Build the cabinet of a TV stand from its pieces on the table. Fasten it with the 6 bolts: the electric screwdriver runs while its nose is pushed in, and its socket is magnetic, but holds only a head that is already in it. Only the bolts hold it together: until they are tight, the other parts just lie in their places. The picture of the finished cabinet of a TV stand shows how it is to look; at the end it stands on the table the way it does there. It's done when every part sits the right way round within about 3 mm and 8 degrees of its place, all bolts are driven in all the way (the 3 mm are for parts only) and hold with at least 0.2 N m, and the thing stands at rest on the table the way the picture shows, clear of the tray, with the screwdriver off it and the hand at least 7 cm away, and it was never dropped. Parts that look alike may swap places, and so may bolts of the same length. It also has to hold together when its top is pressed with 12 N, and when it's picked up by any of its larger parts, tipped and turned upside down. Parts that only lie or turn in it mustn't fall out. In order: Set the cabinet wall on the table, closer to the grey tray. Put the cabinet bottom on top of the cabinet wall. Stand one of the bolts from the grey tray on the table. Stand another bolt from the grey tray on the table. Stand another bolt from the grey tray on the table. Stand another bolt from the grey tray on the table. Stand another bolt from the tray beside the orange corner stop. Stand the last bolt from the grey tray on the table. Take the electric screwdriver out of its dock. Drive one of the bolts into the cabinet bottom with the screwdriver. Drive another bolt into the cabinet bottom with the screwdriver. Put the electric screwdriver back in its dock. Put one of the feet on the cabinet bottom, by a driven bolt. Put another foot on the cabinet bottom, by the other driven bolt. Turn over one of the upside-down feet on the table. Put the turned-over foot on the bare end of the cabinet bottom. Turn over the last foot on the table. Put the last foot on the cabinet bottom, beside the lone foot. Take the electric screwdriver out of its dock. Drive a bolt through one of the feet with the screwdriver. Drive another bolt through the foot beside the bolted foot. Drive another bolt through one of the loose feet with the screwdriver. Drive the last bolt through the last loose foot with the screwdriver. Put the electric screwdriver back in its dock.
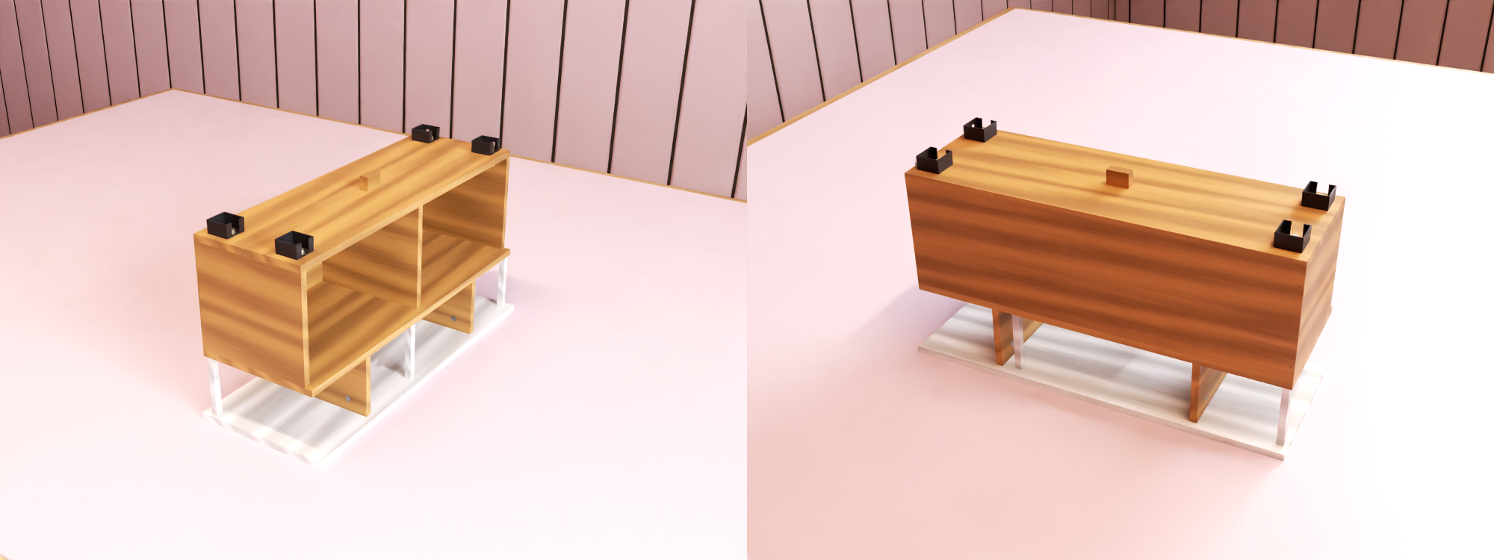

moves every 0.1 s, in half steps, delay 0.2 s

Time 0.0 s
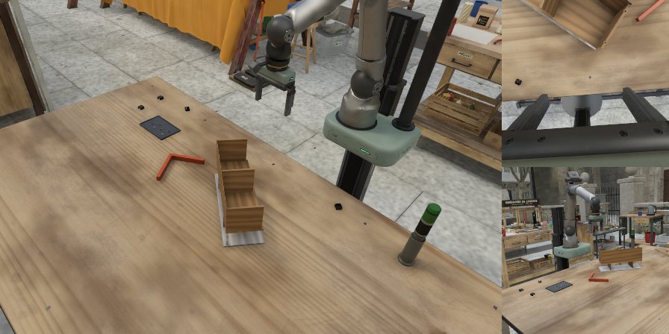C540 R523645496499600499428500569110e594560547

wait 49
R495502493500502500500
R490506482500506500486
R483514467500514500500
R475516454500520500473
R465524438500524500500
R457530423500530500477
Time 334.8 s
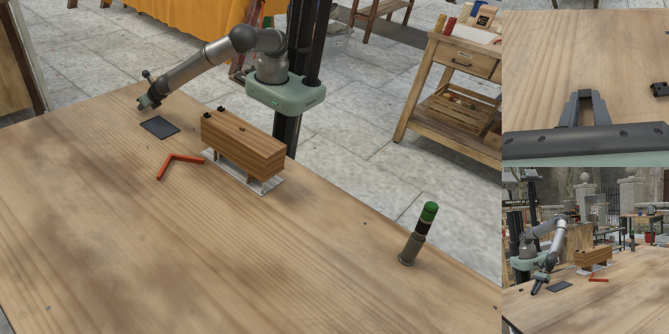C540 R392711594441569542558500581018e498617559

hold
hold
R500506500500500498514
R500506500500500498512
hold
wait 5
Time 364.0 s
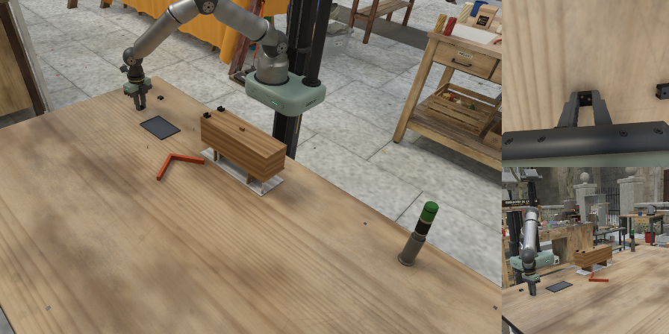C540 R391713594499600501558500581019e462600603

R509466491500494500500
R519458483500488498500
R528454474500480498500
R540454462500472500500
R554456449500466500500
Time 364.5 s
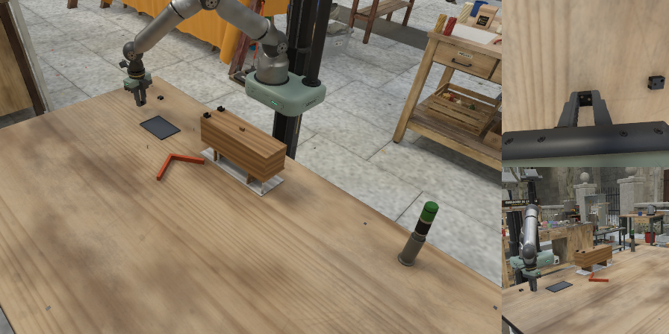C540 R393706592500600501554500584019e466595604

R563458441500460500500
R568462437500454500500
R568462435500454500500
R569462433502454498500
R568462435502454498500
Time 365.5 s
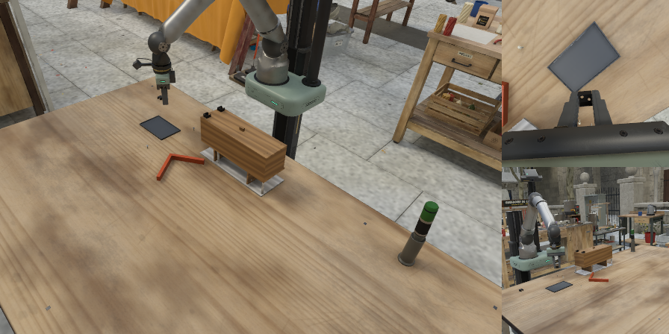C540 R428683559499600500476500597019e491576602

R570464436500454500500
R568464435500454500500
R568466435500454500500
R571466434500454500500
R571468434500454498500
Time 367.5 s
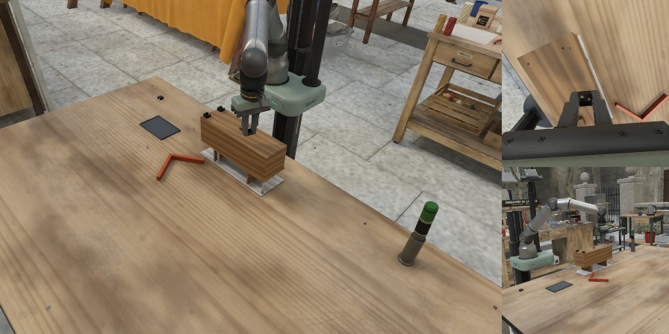C540 R506663486500600499412500452019e513589573

R533502471498480500500
R519504481498488500500
R510502489500492500500
hold
R500500500
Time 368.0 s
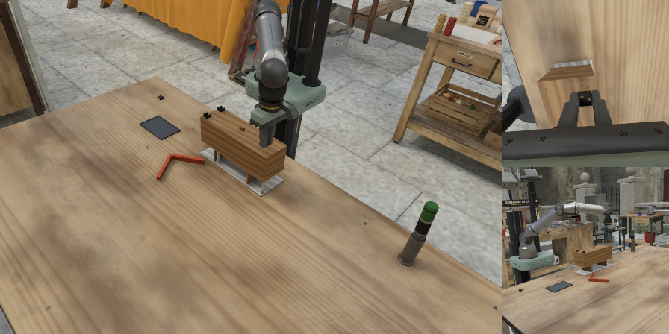C540 R519664474500600499430500429019e518599564

hold
hold
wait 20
R500508500
R500528500
R500542500500502498500e484508498
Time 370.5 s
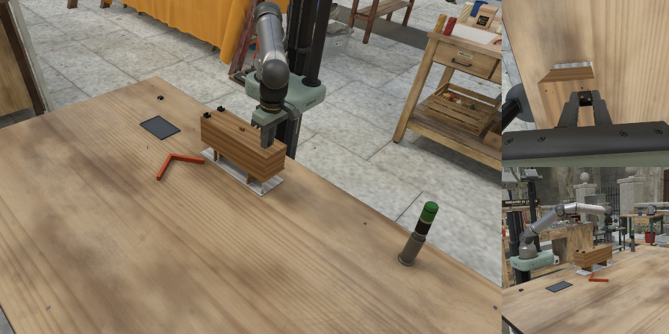C540 R520665473500600499431500427019e518599563

R502534500
R500512500498500500500
R502502500
hold
R500500500
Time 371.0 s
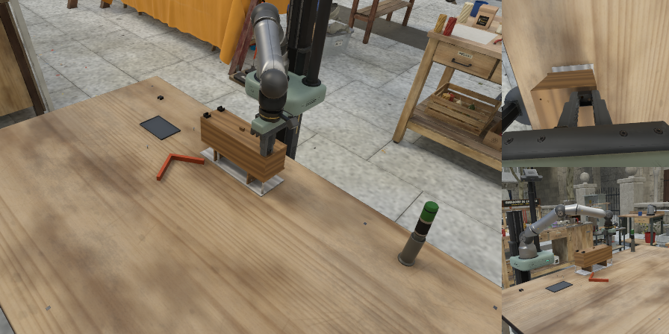C540 R520672473501600499431500428019e516601562

hold
R500502500
R500504500
R500504500
hold
hold
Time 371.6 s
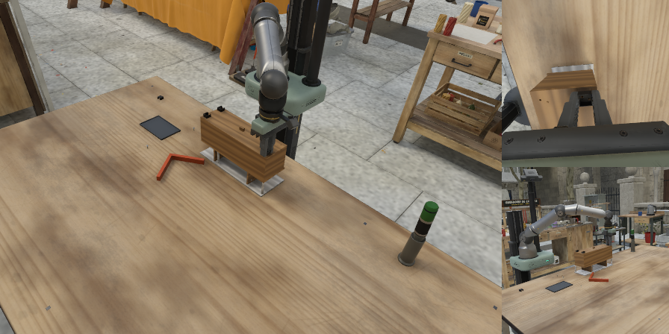C540 R520672473501600499431500428019e516600563

hold
R500500500500500500514
R500500500500500500506
R500498500500500500497
hold
R500500500500500500497
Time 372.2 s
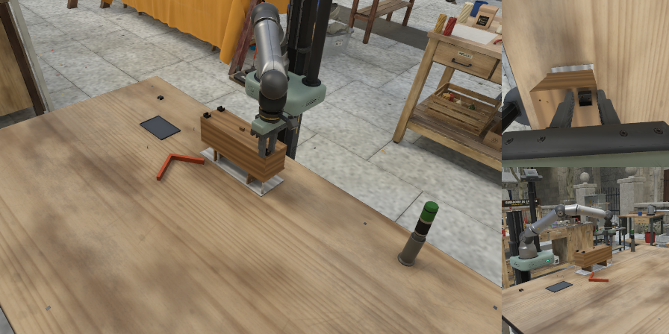C540 R521672473501600499431500428025e516600563

hold
hold
hold
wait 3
R500500500500500500503
hold
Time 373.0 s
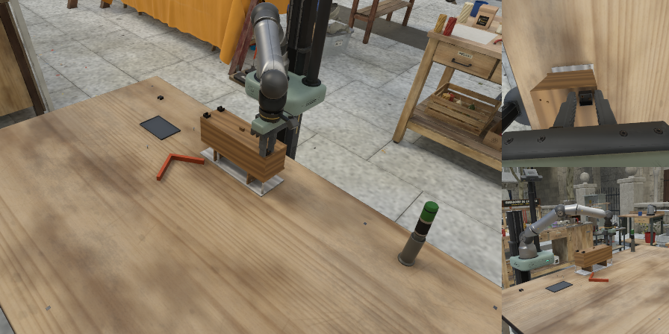C540 R520672473501600499431500428026e516600563

R500500500500500500497
hold
hold
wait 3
R498500500500500500503
hold
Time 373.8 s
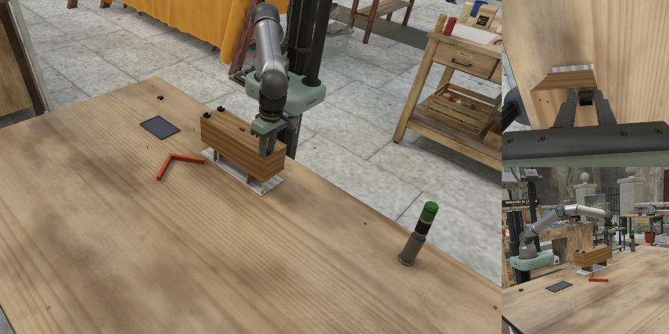C540 R520672473501600499431500428026e516600563

R500500500500500500497
hold
R500500500500500500497
R500500500
hold
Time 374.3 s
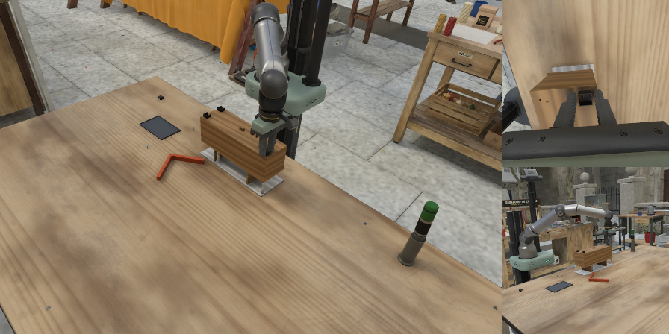C540 R520672473501600499431500428025e516600563

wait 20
R500498500
R500492500
R500486500
R497480504
R490476511
R482476524500498500500
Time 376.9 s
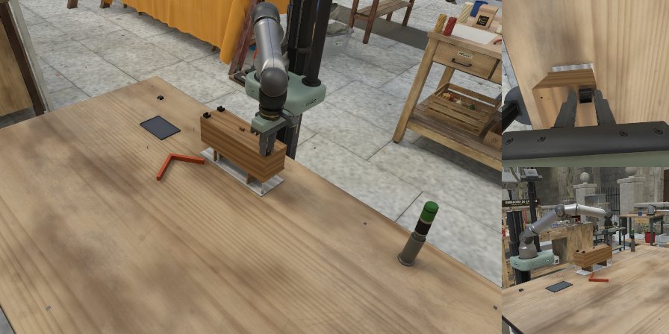C540 R520670473501600499431500428025e516600563

R472478536
R462482553500496500500
R450488567
R442492576500496500504
R437496582500494500500
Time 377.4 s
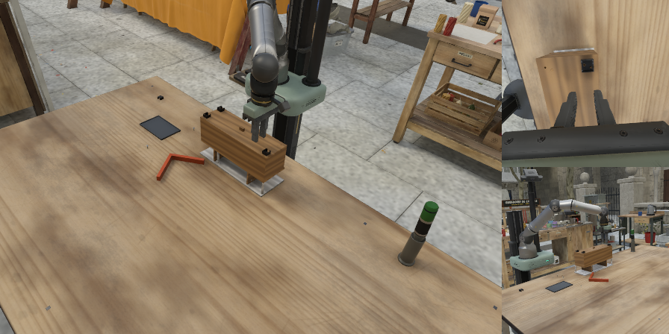C540 R513664483501600499433499426025e512591571

R437498582502494498500
R438500580502496498500
R438500580502496500500
R437498582502494502500
R437500584502494502500
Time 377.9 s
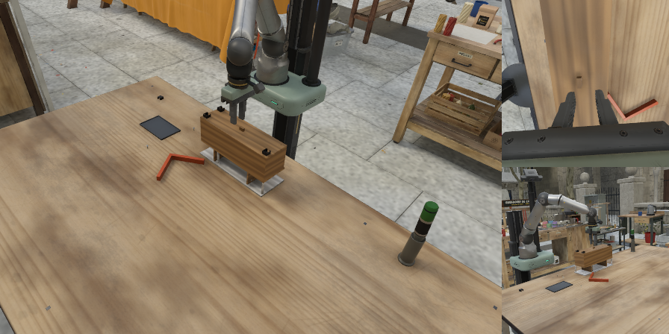C540 R495664506501600499436500423029e505577589

R437502584505494505500
R435504583507496509504
R435512581508496511500
R435518581510496512500
R436524579512496514500
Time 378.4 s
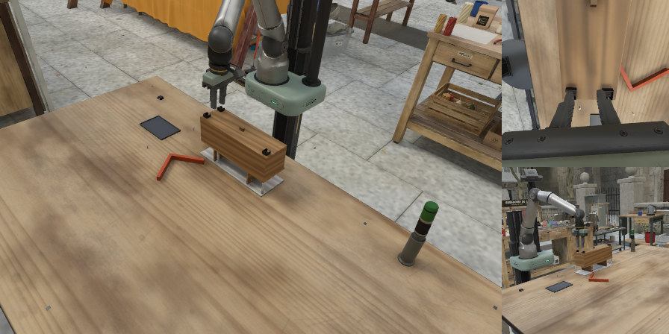C540 R477664529496600502440499420033e504569605

R438530580512494516500
R438536580512494516500
R436538579512496516500
R436536577512496516500
R438534578510496516500
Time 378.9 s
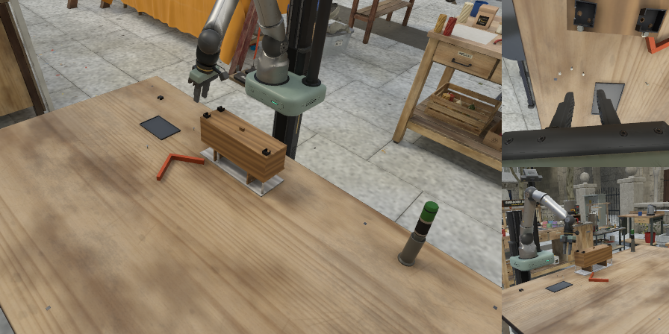C540 R459673552482598512444500417033e504566611

R440534578510498516500
R440534578511498518500
R438536578511498518500
R438534578510500516504
R438534578510500516500
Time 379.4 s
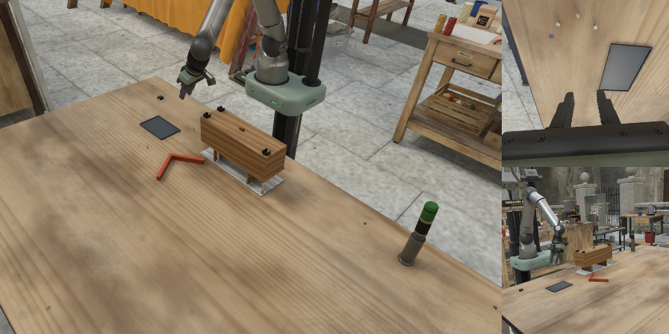C540 R442683574467592522447501415033e501566613

R440536580510500518497
R440536578510500518500
R440534578512500516500
R438534578512500516500
R443536572510500516500
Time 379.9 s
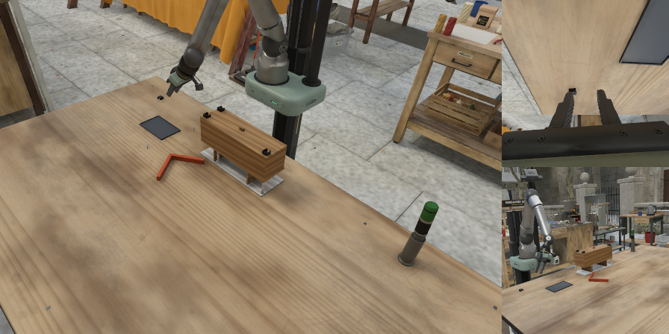C540 R426692594455584529447500416034e495570610

R448536567508500515500
R455534556508500513500e462534482
R465528543506500511500
R475520529
R485514516501500504500
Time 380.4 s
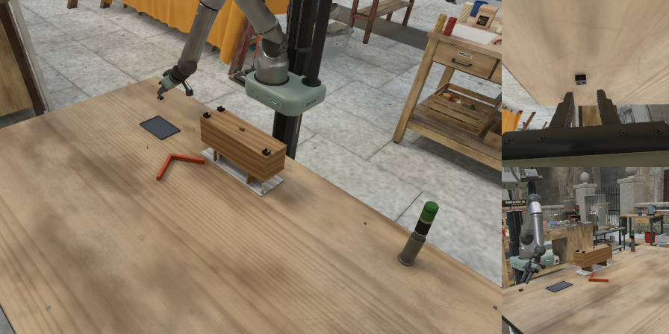C540 R411703614443574537446501416034e485579603

R493510507
hold
R500500500
hold
hold
hold
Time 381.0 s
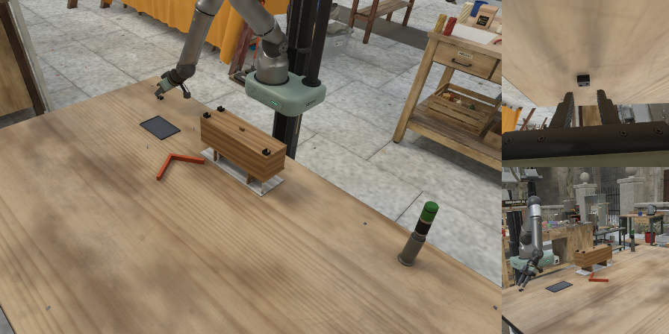C540 R408706617441572538446501416034e481583602

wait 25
R500508500
R500524500
R500532502500502500500
R502526502
hold
hold
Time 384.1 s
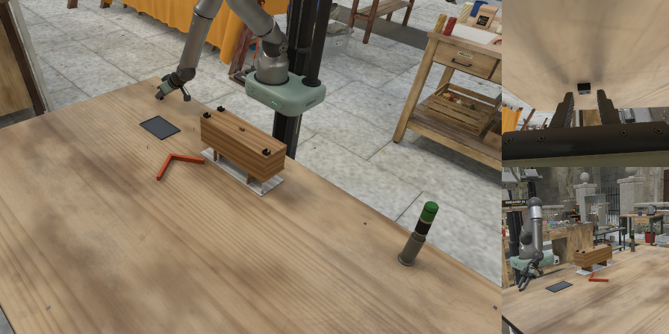C540 R408710617442572538446501416034e478586600

hold
hold
R500500500500500500466
hold
hold
R498500500502500500500
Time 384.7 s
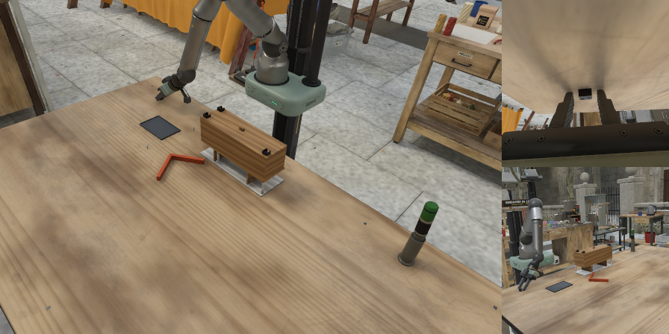C540 R408711618442572538446500416034e477587600

hold
R500500500
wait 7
R500498500
R500496500498500500500
R500492500497500495500
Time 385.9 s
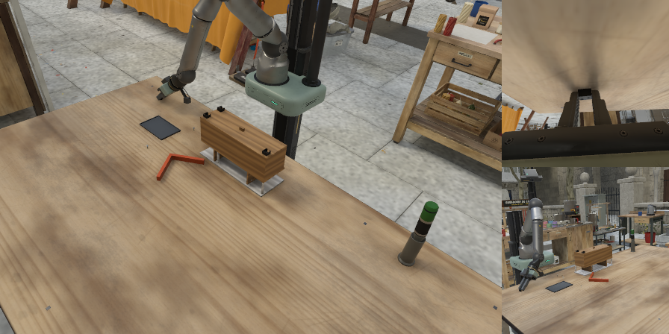C540 R408711617442571539446501416018e477587599

R500492500494500489500
R500492502487500482500
R500492500481500475500
R500494500480500469500e484474581
R498496500477500464500
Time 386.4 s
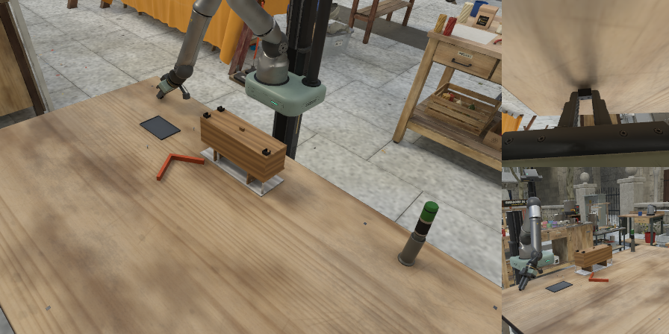C540 R408710618446576536446501416018e478583604

R497496504473500462500e464492620
R500498502472498459500e464506616
R500500500470498455500
R500502498469500451500e450540616
R500502500467500449500
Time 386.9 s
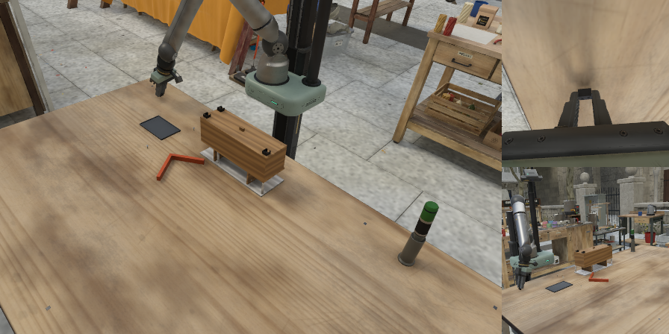C540 R407708618477596515446500416018e471580631

R502504498465500448500
R502504500463500448500
R502504500465500448500
R502506500469500453500
R502508500472500457500
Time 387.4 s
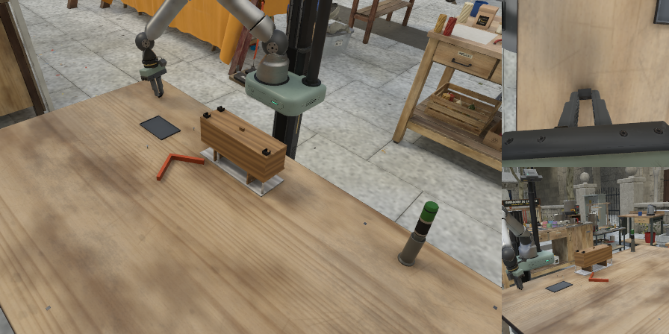C540 R407708618524596484446500416018e457596658

R502510500477500464500
R502508500484500471500
R502506500489500480500
R500506500494498489500
R502506500
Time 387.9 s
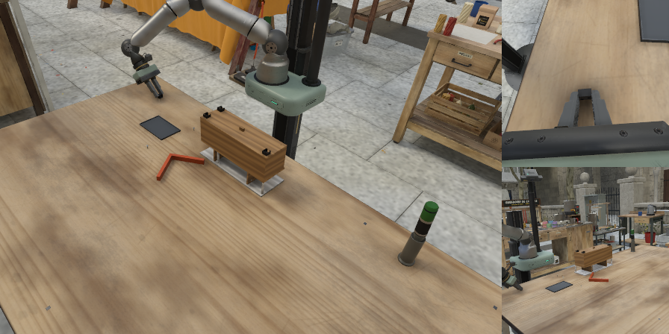C540 R407710618556574463445499416018e447619666

hold
hold
hold
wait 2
R500502500498500498500
hold
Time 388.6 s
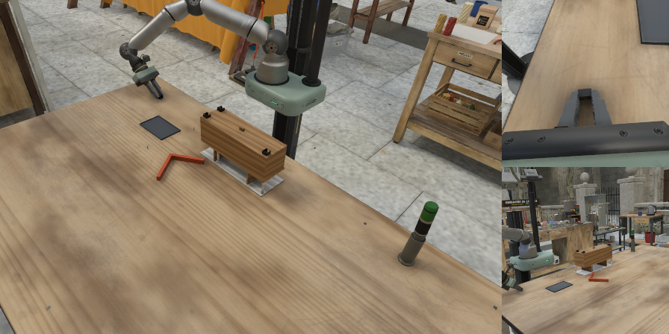C540 R407711618560570461446499416018e446622666

R500504500
hold
R500504500
hold
R500506500
hold
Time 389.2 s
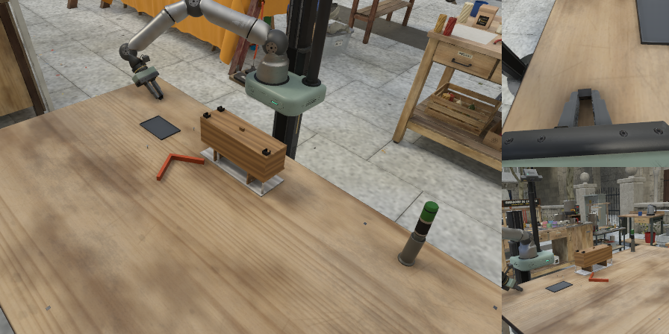C540 R407711618561569460446499416018e445624666

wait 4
R500506500502502502515
R500506500502502502512
hold
hold
hold
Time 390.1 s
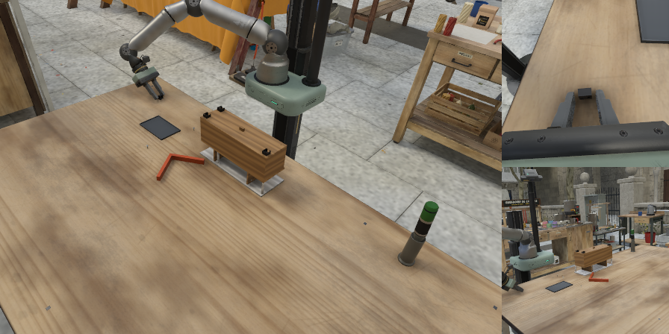C540 R407712618560569460445499416030e445624666

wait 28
R500500500
R500498500
R500496500
R500492500500498500500
R500486500502498502500
R500482500503500505500
R502482500506500511500
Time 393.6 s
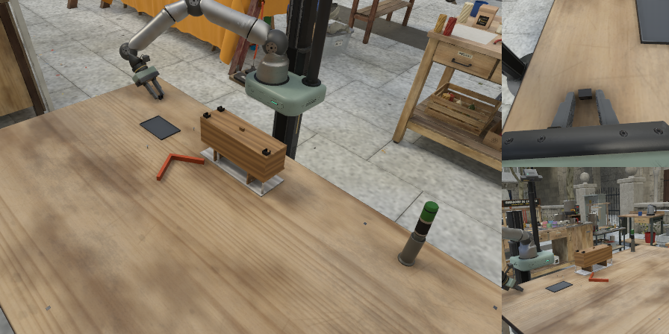C540 R407711618560569461446499416030e446623666

R502484498511500518500
R502488498519500525500
R500492500523500534504
R500494500528500543500
R502496500531500547500
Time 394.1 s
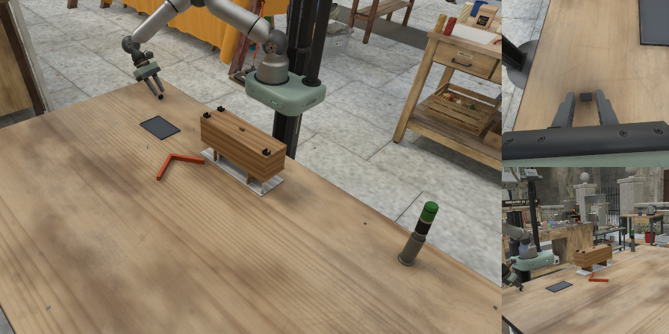C540 R408706618550580468446500416030e450611665

R502500498533500549500
R500502500533500549500
R500500500533500551500
R500498498533500551503
R500498498531500547500e548462392
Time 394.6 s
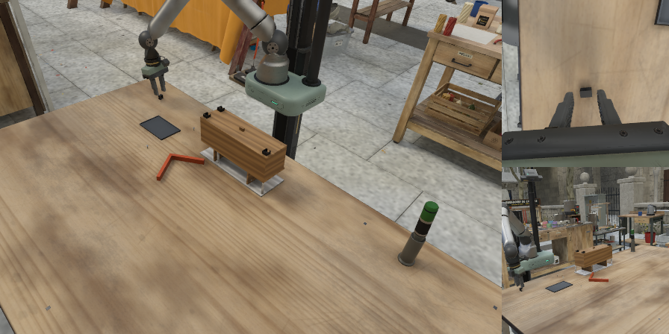C540 R408706618509599495446501416034e463587651

R500498500530500543500e539478399
R500498500530500543497e536492396
R500498498530500543500
R500498498527500538500
R500498498521500534500
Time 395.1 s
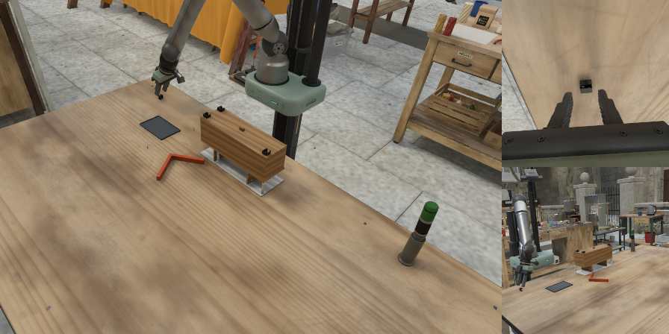C540 R408706618469593521446501416037e476578623

R498500500517502525500
R498500500512502516500
R498500500507500509500
hold
hold
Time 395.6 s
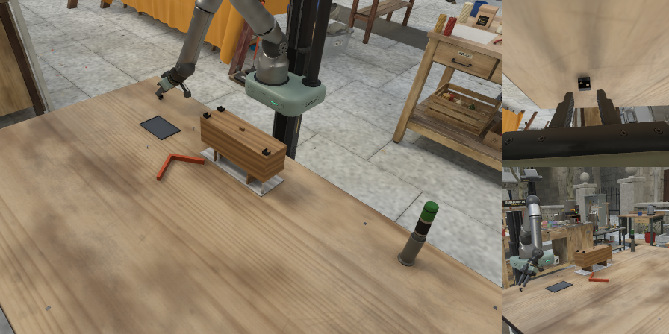C540 R409705617443573538445501416034e480582604

hold
hold
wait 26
R500508500
R500524500
R500534500
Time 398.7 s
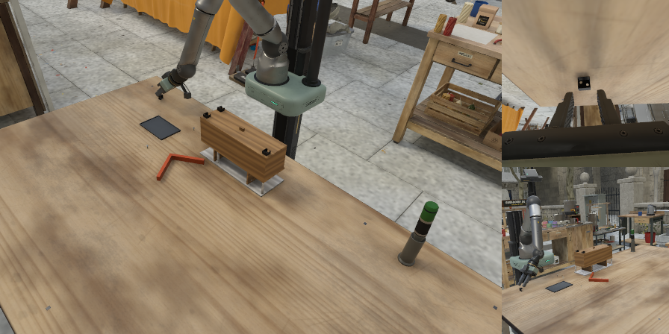C540 R409706617442572539445501416034e480582603

R502526500
R502510500
hold
hold
hold
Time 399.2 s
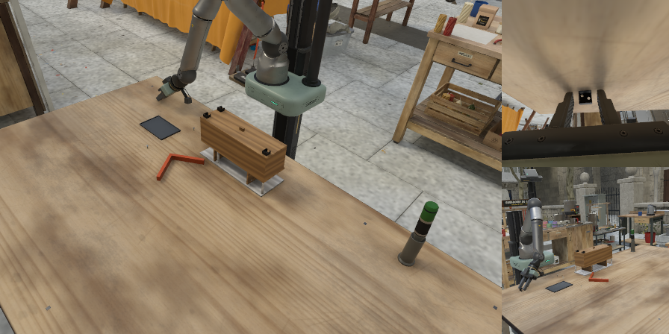C540 R409711617442572539445501416034e477586601

R500500500500500502466
hold
hold
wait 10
R500498500498498498500
R500496500495500493500
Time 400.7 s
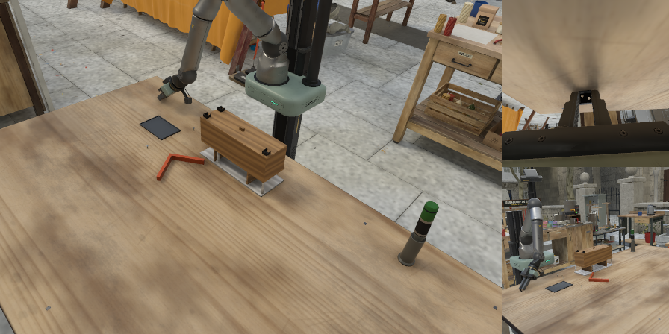C540 R409711617441571539445500416018e477586601

R500496502490500484500
R500496502485500478500
R500496502480500471500e490476565
R498496500477500464500
R498496500475500462500
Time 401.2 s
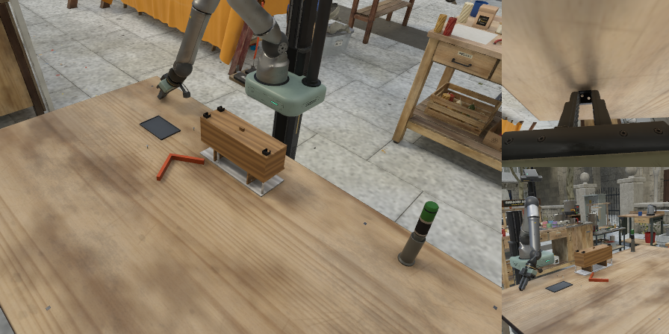C540 R409710617450580533446500416018e477583606

R500496498473500462500e466498616
R500496502472500459500e465512612
R500498500469500453500
R500500498465500448500
R500500500463500448500
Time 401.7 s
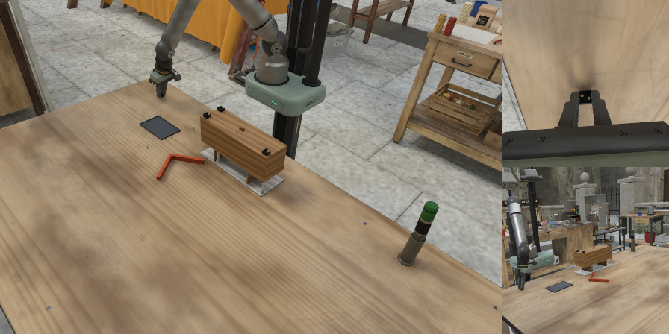C540 R409709618486599510445501416018e470581634

R502498498463498448500
R502500498464500446500
R500504500465500448500
R500506500471500453500
R502506500476500460500
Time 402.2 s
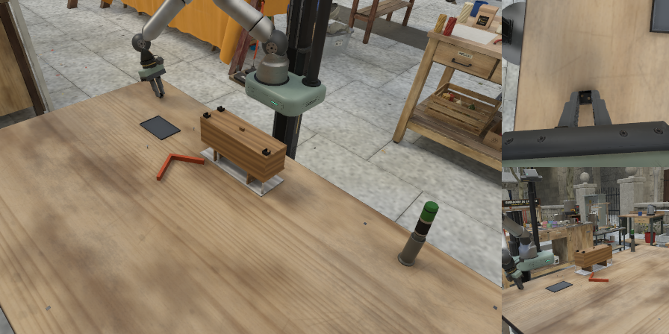C540 R408709617534591477445499416018e456600661

R502506500480500469500
R500506502487500478500
R500504500492500489500
R500504498497500495500
hold
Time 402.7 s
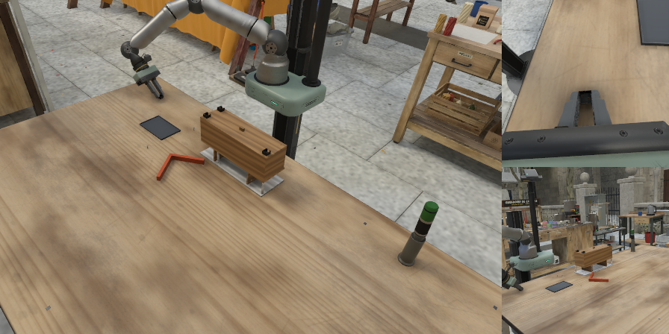C540 R408710618559571461445499416018e447621667

R500502500500500498500
hold
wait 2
R500502500
hold
R500504500
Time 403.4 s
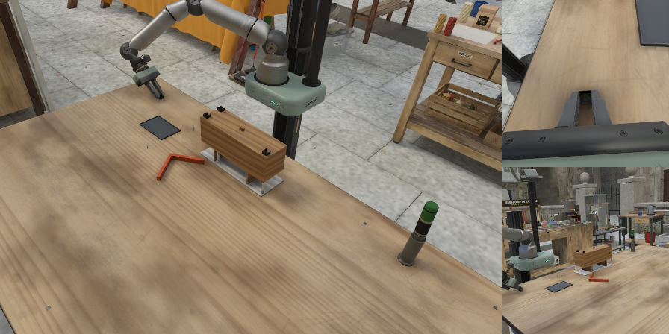C540 R408711618560570460445499416018e446623667

hold
R500504500
hold
R500506500
hold
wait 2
